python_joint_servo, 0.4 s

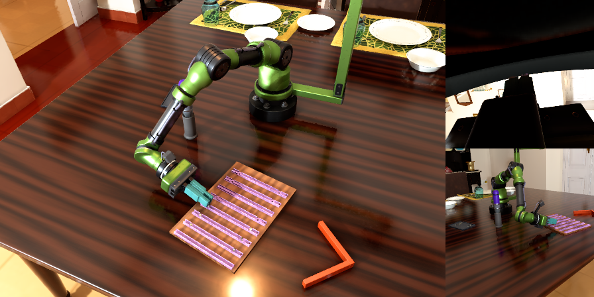R joints 15 66 -17 76 42 115 -2, 503 -17 38, 19 93 -31, -98 20 0, 5. Camera 1064 321 819, -66 -33 -68, -41 91 -4
arm.servo_j([0.260, 1.143, -0.298, 1.328, 0.735, 2.008, -0.036])
arm.gripper.move(0.005)

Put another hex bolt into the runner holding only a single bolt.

arm.servo_j([0.261, 1.151, -0.297, 1.325, 0.738, 2.005, -0.038])
